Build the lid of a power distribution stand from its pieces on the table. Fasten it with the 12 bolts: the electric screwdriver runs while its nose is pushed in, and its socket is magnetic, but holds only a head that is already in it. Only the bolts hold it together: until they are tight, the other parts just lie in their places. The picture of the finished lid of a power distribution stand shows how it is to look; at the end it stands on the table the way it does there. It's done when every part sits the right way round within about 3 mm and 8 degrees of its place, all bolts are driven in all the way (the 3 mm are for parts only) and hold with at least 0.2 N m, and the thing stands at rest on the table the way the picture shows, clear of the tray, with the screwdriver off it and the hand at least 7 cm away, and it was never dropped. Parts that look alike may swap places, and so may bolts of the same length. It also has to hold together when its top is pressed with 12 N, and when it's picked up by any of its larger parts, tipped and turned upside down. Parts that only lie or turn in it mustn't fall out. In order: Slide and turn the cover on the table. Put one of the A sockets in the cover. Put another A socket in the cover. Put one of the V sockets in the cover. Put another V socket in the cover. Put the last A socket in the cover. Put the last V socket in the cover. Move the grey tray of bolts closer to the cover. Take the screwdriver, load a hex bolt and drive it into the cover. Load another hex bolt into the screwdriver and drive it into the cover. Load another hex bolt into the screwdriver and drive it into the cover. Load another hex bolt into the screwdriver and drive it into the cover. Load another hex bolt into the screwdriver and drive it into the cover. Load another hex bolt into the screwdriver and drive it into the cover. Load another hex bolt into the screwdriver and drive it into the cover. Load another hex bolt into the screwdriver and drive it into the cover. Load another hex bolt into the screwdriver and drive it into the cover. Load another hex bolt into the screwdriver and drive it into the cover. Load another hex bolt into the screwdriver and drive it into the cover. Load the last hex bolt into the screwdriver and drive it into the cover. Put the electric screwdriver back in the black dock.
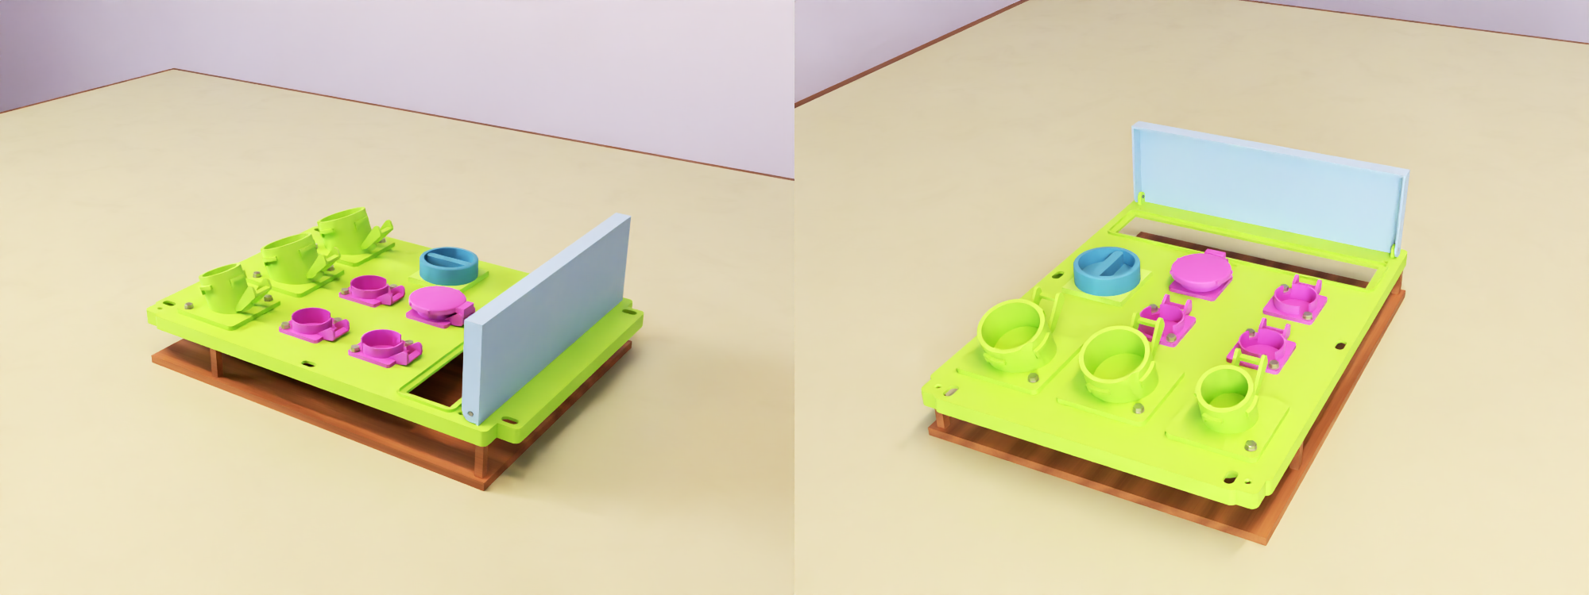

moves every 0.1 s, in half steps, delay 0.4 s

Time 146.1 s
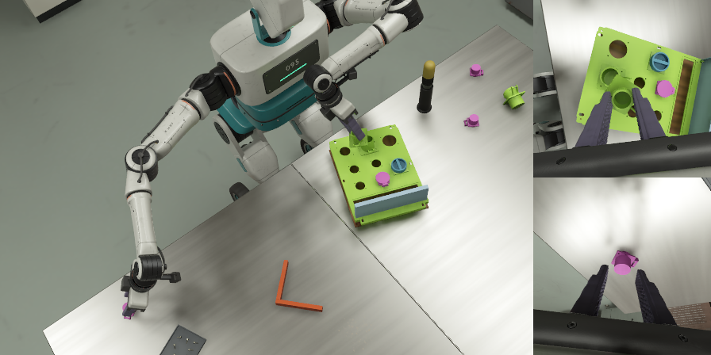C558 R343902400450587497502498400044e366838477 L516880516538592493552472419033e550808561

hold
hold
hold
hold
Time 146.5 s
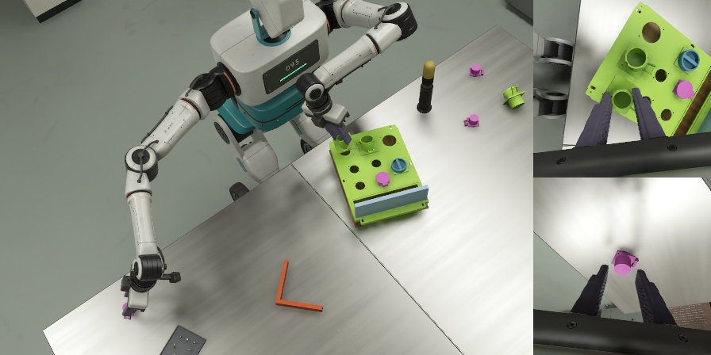C558 R343902400450587497502498400044e366838477 L504888517531595499576475440033e547810557

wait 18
L500504500
L503510501
L503512501
L501510502
L500510500
